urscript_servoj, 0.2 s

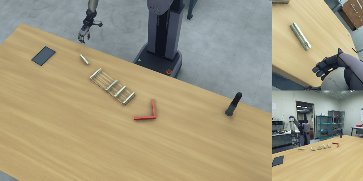R joints 148 33 -20 113 4 10 -28, 471 -370 55, 1 0 -100, 96 -28 1, 31, tips 12 17 104, 17 61 105, 3 61 105, -10 61 102. Torso joints 683. Base. Camera 1526 565 1552, -47 -24 -85, -45 90 -1
servoj([2.5840, 0.5800, -0.3452, 1.9640, 0.0713, 0.1774, -0.4950])
rq_move(157)
set_thumb([0.012, 0.017, 0.104])
set_index([0.017, 0.061, 0.105])
set_middle([0.003, 0.061, 0.105])
set_ring([-0.010, 0.061, 0.102])
set_torso([0.683])
set_base([0.000, 0.000, 0.0000])

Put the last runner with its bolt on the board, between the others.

servoj([2.5727, 0.5720, -0.3383, 1.9570, 0.0770, 0.1752, -0.4919])
rq_move(156)
set_thumb([0.012, 0.017, 0.105])
set_middle([0.004, 0.061, 0.105])
set_base([0.022, 0.010, -0.0005])
